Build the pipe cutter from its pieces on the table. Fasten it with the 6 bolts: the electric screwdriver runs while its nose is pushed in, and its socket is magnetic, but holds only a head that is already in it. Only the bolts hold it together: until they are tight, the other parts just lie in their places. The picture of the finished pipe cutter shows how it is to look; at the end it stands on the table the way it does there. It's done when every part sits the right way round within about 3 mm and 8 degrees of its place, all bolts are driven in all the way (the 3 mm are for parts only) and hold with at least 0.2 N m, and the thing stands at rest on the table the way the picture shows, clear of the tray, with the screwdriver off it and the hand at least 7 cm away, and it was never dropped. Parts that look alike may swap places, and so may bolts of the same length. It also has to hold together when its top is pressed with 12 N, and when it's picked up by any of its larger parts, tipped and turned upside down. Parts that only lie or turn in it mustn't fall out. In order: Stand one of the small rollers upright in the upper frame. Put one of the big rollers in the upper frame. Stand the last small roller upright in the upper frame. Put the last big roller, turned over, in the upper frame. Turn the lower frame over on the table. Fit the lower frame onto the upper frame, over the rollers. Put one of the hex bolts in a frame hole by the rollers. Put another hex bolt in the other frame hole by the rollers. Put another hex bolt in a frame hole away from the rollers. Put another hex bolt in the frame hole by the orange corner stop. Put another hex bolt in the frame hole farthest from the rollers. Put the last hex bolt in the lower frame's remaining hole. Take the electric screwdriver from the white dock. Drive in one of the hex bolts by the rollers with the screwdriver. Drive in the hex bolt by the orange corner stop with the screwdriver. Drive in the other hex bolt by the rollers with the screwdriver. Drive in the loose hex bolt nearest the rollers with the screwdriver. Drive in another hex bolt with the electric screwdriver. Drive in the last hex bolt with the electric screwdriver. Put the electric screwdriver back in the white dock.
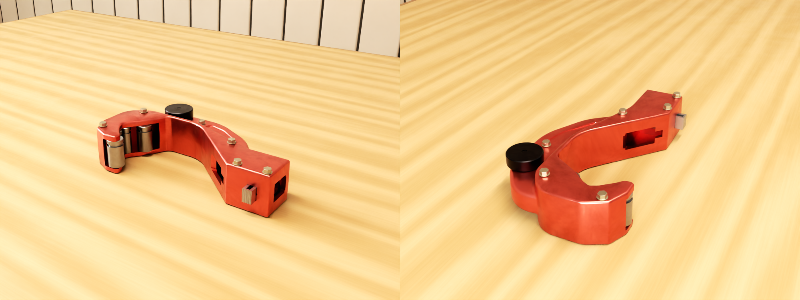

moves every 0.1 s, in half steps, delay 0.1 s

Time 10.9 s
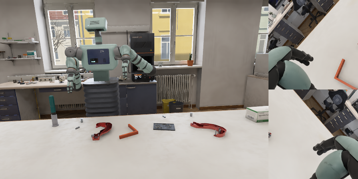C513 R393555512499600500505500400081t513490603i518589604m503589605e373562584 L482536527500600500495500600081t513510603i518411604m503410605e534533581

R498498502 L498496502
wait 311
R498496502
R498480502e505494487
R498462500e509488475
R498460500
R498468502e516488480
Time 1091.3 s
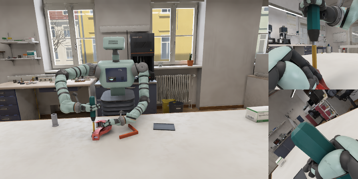C513 R442575486584503554554511416000t512543599i517532601m504532598e367533537 L443615492413550503532551580000t517463568i515460604m505463562e518597574

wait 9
Li499498501
hold
R500502502 Li499497501
R500494500
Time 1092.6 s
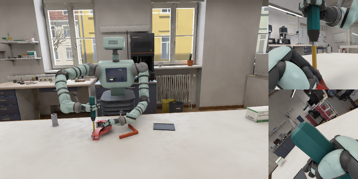C513 R442575486584503554554511416000t512543599i517532601m504532598e367533537 L443615492413550503532551580000t517463568i514460605m505463562e518597574

R500486500
R498478502
R498468498
R499466486
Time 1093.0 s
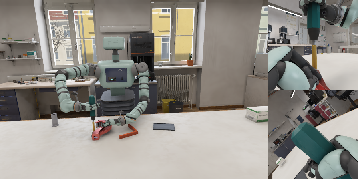C513 R442573486584502554554511416000t512543599i517532601m504532598e366531537 L443615492413550503532550580000t517463568i514459605m505463562e518597574

R501474472500500500500
R502488464502500498500 Li500500499
R502500466
R502504482
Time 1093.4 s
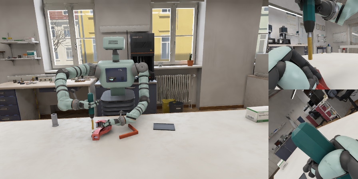C513 R442568480584500555554511417000t512543599i517532601m504532598e370531535 L443615492413550503532551580000t517463568i514458605m505463562e518597574

R502502496 Li500502500
R500500502 Li500502500
R500498504
hold
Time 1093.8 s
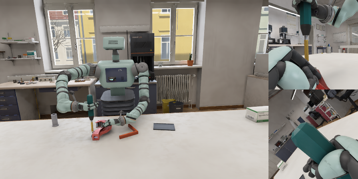C513 R442570478584500555554511417000t512543599i517532601m504532598e373534534 L443615492413550503532551580000t517463568i514458605m505463562e518597574

Li500505498
hold
hold
hold
hold
Li501505498
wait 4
Li500506498
hold
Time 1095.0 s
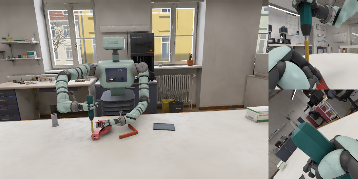C513 R442570478584500554554511417000t512543599i517532601m504532598e372534534 L443615492413550503532551580000t517463568i514458605m505463562e518597574

Li501507498
Ri498486491 Li501506498
hold
hold
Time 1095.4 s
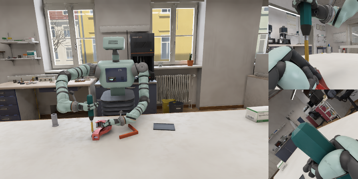C513 R442570478584500554554511417000t512543599i517532601m504532598e372534535 L443615492413550503532551580000t517463568i514460605m505463562e518597574

hold
hold
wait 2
R502498502
R502502504
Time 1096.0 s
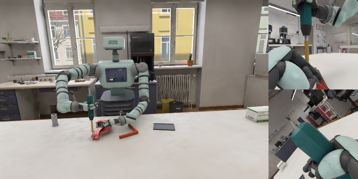C513 R442570478584500554554511417000t512543599i517532601m504532598e372534535 L443615492413550503532551580000t517463568i514460605m505463562e518597574

R502506504
R502504504
R502502504t504516491
R502502502
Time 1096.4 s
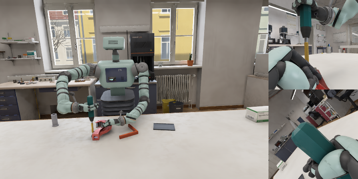C513 R442571478584500554554511417000t512543599i517532601m504532598e373535534 L443615492413550503532551580000t517463568i514460605m505463562e518597574

R502504502
hold
R500504504
R500506504
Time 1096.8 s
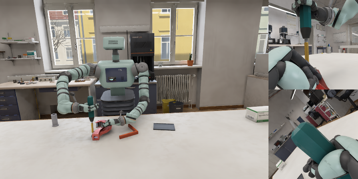C513 R442572478584501554554511417000t512543599i517532601m504531598e373535534 L443615492413550503532551580000t517463568i514460605m505463562e518597574

R502504502
hold
R502502504
R500502504
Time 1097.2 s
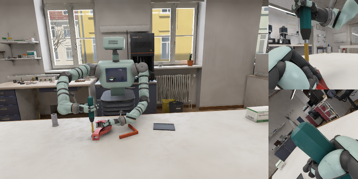C513 R442573478584501554554511417000t512543599i517532601m504531598e374536534 L443615492413550503532551580000t517463568i514460605m505463562e518597574

hold
R500504502
hold
hold
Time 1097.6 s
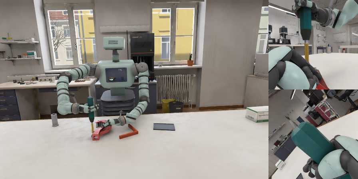C513 R442573478584501554554511416000t512543599i517532601m504531598e374536534 L443615492413550503532551580000t517463568i514460605m505463562e518597574

R500502502
hold
R502504504
hold
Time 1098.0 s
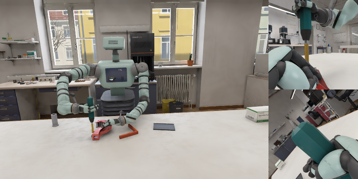C513 R442573478584501554554511416000t512543599i517532601m504531598e374536534 L443615492413550503532551580000t517463568i514460605m505463562e518597574

R502504502
Ri498485490
hold
hold
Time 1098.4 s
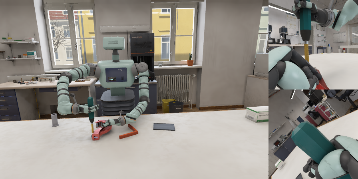C513 R442574478584501554554511416000t512543599i517532601m504531598e374537534 L443615492413550503532551580000t517463568i514460605m505463562e518597574

R500504504
Rt504516492
R500504504
R500504502
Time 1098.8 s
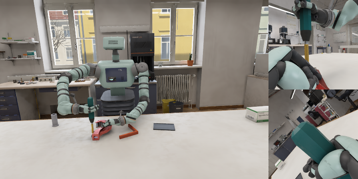C513 R442574478584501554554511416000t512543599i517532601m504531598e374537534 L443615492413550503532551580000t517463568i514460605m505463562e518597574

R500504502
hold
R500504504
hold
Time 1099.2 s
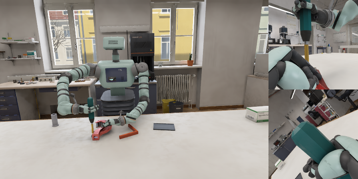C513 R442574478584501554554511417000t512543599i517532601m504531598e374537534 L443615492413550503532551580000t517463568i514460605m505463562e518597574

R500504502
R500506502 Li501506498
hold
hold
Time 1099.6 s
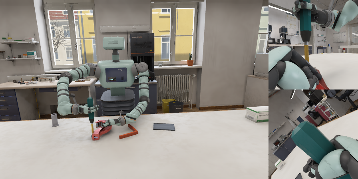C513 R442574478584502554554511416000t512543599i517532601m504531598e374537534 L443615492413550503532551580000t517463568i515460605m505463562e518597574

hold
Li500505498
hold
hold
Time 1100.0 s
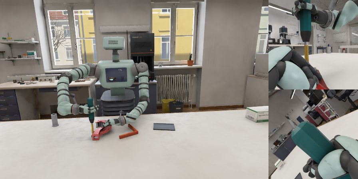C513 R442575478584502554554511416000t512543599i517532601m504531598e374537534 L443615492413550503532551580000t517463568i515460604m505463562e518597574

Li500504498
R502506504
hold
Li500505498
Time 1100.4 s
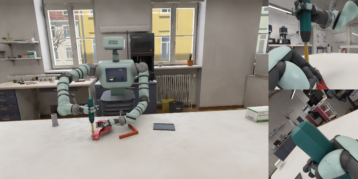C513 R442575478584502554554511416000t512543599i517532601m504531598e374537534 L443615492413550503532551580000t517463568i515461604m505463562e518597574

R500504502
hold
hold
Li500504498
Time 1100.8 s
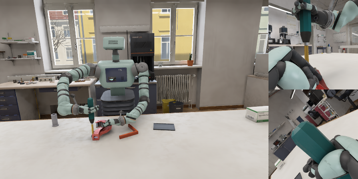C513 R442575478584502554554511416000t512543599i517532601m504531598e375538534 L443615492413550503532551580000t517463568i515462604m505463562e518597574

hold
hold
hold
Li500503498
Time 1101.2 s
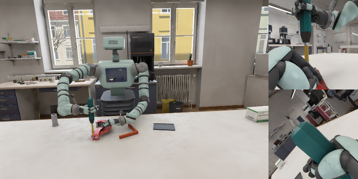C513 R442575478584501555554511417000t512543599i517532601m504531598e375538534 L443615492413550503532551580000t517463568i515462604m505463562e518597574

Li500503498
Li500502498
Li500502499
Li500501499
Li500500499
Li499500499
Li499499499
Li499499500
Li499498500
Li499498500
Li499497500
Li499497500
Li498496500
Li498496500
Li498495501
Li498495501
Li498494501
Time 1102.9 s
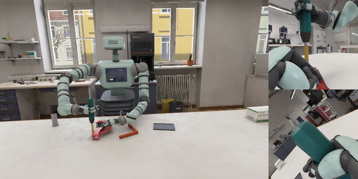C513 R442575478584501554554511416000t512543599i517532601m504531598e375538534 L443615492413550503532551580000t517463568i514459605m505463562e518597574

Li498494501
Li498493501
Li498493501
Li498493501
Li498494500
Li498495500
Li498495500
Li498495500
Li498495500
Li498495500
Li498495500
Li498495500
Li498495500
Li498495500
Li498495500
Li498496500
Li498496500
Li498496500
Li498496500
Li498496500
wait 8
Li499496500
Li499496500
Li499496500
Li499496500
Li499496500
Li499496500
Li499496500
Li499496500
Li499496500
Li499496500
Li499496500
Li499496500
Li499496500
Li499496500
R500496502 Li499497500
R500490502
R500480502
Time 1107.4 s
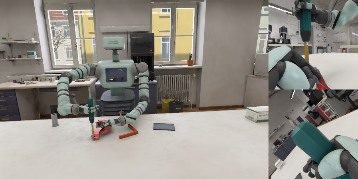C513 R442574478584501554554511417000t512543599i517532601m504531598e374537534 L443615492413550503532551580000t517463568i514458605m505463562e518597574

R500468502 Li499496500
R500450504 Li499496500
R501442506
R503440506e496458500 Li498495500
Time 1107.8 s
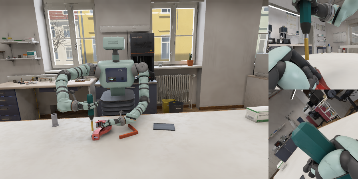C513 R442567478584500554554511417000t512543599i517532601m504531598e372533535 L443615492413550503532550580000t517463568i514458605m505463562e518597574

R504442504
R502454502 L500492502
R500468502 L500480502
R498482502 L502468504502500500500i499497500e521496492
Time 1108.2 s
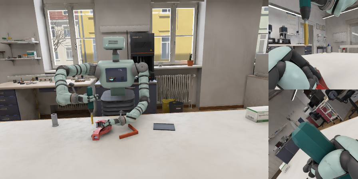C513 R443557478584500554554511417000t512543599i517532601m504531598e370525536 L443614492413550503532550580000t517463568i514457605m505463562e518597574

L509464511504500502500i500501500
R502494504 L527476529512500501500i500502499
L545496547524500501500
L559504558530502503500
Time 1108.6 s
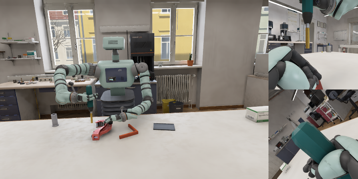C513 R442556478584500554554511417000t512543599i517532601m504531598e369523536 L447609496414550506532544584000t517463568i514459605m505463562e526597575

L565504565530502503500e582498535
L563508566530502503500
L559512562530502503500
L557512558530502503500
